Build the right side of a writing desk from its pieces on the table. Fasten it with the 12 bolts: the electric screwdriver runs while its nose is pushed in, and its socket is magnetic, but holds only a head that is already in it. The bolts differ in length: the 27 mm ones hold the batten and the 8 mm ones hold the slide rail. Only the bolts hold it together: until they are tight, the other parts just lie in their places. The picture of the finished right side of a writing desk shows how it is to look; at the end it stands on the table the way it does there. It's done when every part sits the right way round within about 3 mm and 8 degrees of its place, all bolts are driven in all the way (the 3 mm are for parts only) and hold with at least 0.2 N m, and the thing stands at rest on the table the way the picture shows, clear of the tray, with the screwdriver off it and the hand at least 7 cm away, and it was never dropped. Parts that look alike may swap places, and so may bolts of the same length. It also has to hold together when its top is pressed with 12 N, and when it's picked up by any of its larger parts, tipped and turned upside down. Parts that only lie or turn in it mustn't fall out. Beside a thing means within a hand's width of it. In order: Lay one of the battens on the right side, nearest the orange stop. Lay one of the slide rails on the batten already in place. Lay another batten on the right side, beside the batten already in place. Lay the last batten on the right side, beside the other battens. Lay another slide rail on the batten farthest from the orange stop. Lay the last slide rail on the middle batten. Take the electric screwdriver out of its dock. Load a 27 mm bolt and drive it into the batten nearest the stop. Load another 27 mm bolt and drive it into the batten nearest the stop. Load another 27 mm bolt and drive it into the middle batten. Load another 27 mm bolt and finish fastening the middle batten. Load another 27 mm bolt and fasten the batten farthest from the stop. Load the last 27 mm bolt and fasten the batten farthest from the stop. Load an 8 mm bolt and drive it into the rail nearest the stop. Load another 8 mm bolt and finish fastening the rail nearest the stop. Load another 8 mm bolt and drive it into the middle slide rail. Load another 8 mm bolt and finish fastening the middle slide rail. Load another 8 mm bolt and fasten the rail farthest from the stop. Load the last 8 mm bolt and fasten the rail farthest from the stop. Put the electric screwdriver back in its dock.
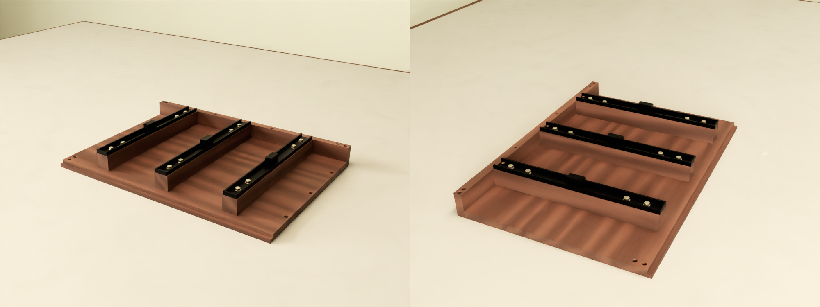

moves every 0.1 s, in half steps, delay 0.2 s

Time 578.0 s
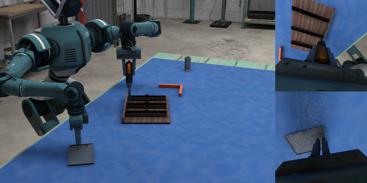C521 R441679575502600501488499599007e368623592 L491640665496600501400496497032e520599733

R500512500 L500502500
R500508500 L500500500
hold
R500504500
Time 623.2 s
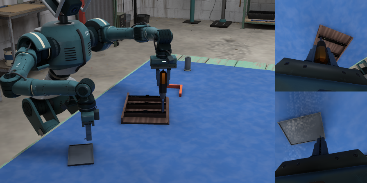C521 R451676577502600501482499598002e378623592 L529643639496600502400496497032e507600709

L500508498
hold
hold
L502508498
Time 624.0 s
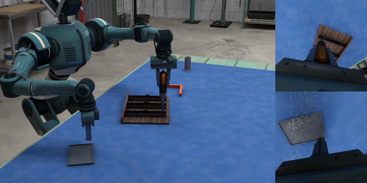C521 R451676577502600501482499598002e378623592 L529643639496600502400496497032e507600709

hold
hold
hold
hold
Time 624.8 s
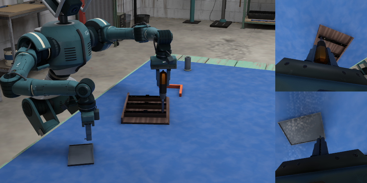C521 R451676577502600501482499598002e378623592 L529644639497600502400497497032e507600709

L502510498
L502512498
hold
hold
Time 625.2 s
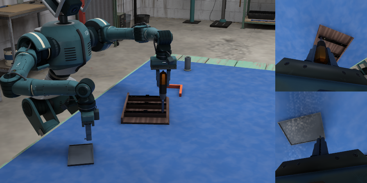C521 R451676577502600501482499598002e378623592 L529644639496600502400496497032e507600709

hold
L500510498
hold
hold
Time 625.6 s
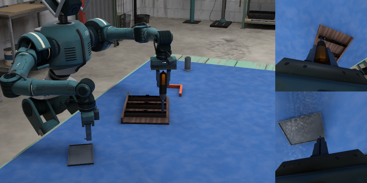C521 R451676577502600501482499598002e378623592 L529644639496600502400496497032e507601709

hold
hold
L500512498
hold
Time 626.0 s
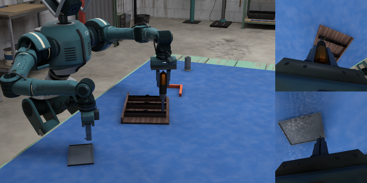C521 R451676577502600501482499598002e378623592 L529644639496600502400496496032e507601709

hold
hold
L502514498
hold
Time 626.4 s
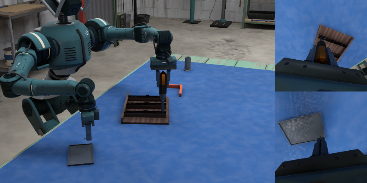C521 R451676577502600501482499598002e378623592 L529644639497600502400497497032e507601709

hold
L500514498
hold
hold
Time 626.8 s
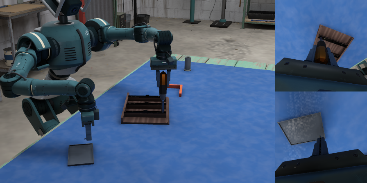C521 R451676577502600501482499598002e378623592 L529644639496600502400496497032e507601709

hold
hold
hold
hold
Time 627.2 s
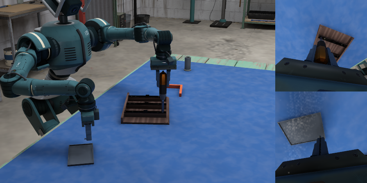C521 R451676577502600501482499598002e378623592 L529644639497600502400497497032e507601709

hold
hold
hold
hold
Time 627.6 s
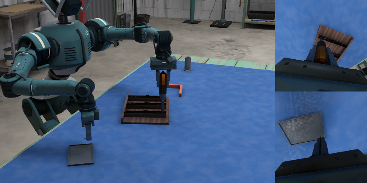C521 R451676577502600501482499598002e378623592 L529644639497600502400497497032e507601709

hold
hold
hold
hold
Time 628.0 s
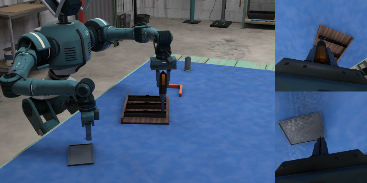C521 R451676577502600501482499598002e378623592 L529644639497600502400497497032e507601709

hold
hold
hold
hold
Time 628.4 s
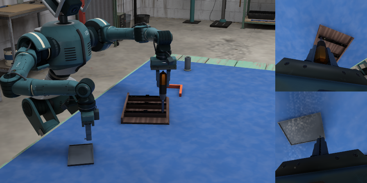C521 R451676577502600501482499598002e378623592 L529644639497600502400497497032e507601709

hold
hold
hold
hold
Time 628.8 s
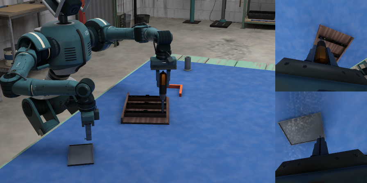C521 R451676577502600501482499598002e378623592 L529644639497600502400497497032e507601709

hold
hold
hold
hold
